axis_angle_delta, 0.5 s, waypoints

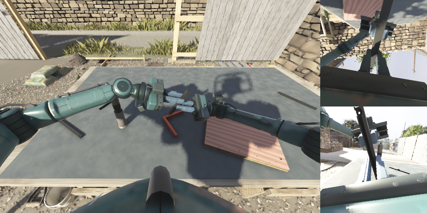R 482 -79 163, -9 96 25, 95 0 32, 13. L 465 -75 213, 8 -96 -26, 95 -1 32, 13. Base. Head 0 43. Camera 112 0 499, 73 0 -68, 0 -100 0

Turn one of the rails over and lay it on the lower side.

right position: 0.0 0.0 0.0; gripper: 0.0
left position: 0.0 0.0 0.1; rotation: -0.09 -0.93 0.36 0.1; gripper: 3.4
base: 0.0 0.0 0.0
head: -0.1 0.0
